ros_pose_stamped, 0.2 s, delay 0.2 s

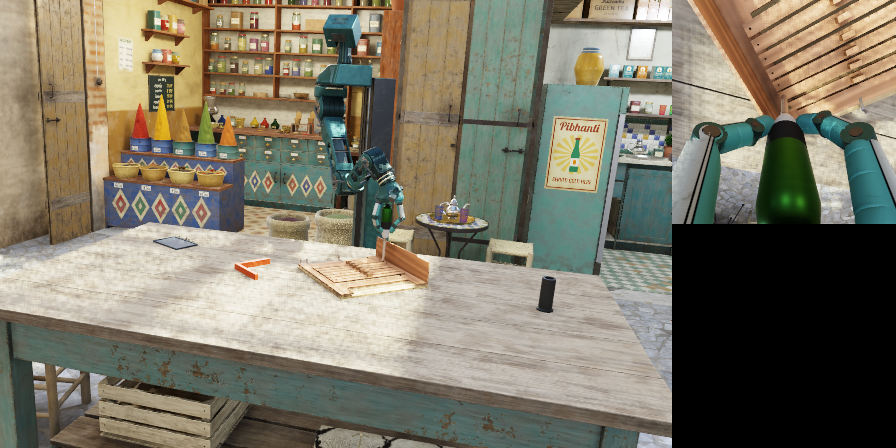R -54 486 143, 2 1 -100, 79 -62 1, 25, tips 0 -19 151, 19 11 151, -18 11 151. Base. Camera 468 2332 605, -18 -96 -23, -98 17 5
pose: {position: {x: -0.0538, y: 0.4860, z: 0.1427}, orientation: {x: 0.899, y: 0.438, z: 0.009, w: 0.001}}
gripper: {position: 0.0252}
thumb: {thumb_x: 0.0000, thumb_y: -0.0193, thumb_z: 0.1513}
index: {index_x: 0.0191, index_y: 0.0110, index_z: 0.1512}
middle: {middle_x: -0.0185, middle_y: 0.0107, middle_z: 0.1509}
base: {forward: 0.0000, left: 0.0000, turn_left: 0.000}

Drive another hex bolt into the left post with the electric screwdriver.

pose: {position: {x: -0.0538, y: 0.4834, z: 0.1426}, orientation: {x: 0.899, y: 0.438, z: 0.009, w: 0.001}}
gripper: {position: 0.0105}
thumb: {thumb_x: 0.0020, thumb_y: 0.0037, thumb_z: 0.1383}
index: {index_x: -0.0169, index_y: -0.0080, index_z: 0.1232}
middle: {middle_x: 0.0166, middle_y: 0.0046, middle_z: 0.1309}
